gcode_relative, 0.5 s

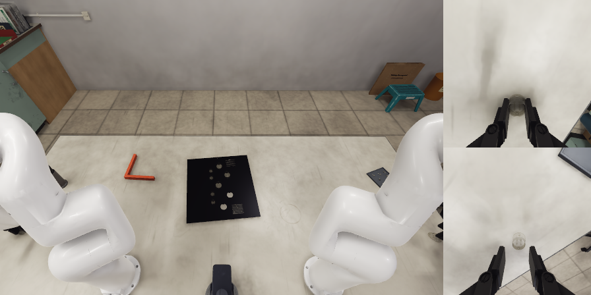R 190 -772 66, 0 0 -100, 75 -67 0, 37. L 210 742 29, 0 0 -100, -25 97 0, 24. Camera -82 0 806, 66 0 -75, 0 -100 0

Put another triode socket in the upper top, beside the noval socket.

T2 G91 G1 X4.7 Y-17.2 Z43.4 A-0.4 B-0.1 C-8.3 S13.5
